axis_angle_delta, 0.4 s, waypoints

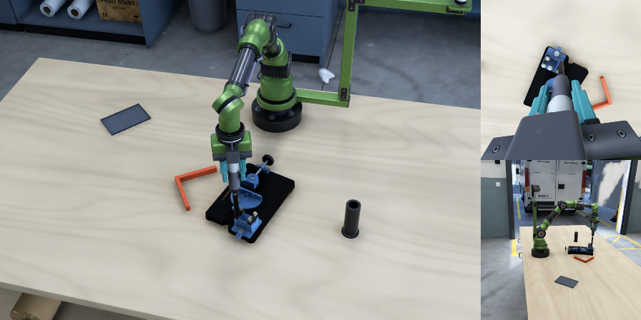R 510 2 231, 4 1 -100, 34 -94 1, 34. Camera 1487 334 1287, -68 -22 -70, -26 97 -5

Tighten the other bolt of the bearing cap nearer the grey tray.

position: 0.0 0.0 -0.5; rotation: 0.25 0.97 -0.01 0.2; gripper: 0.0
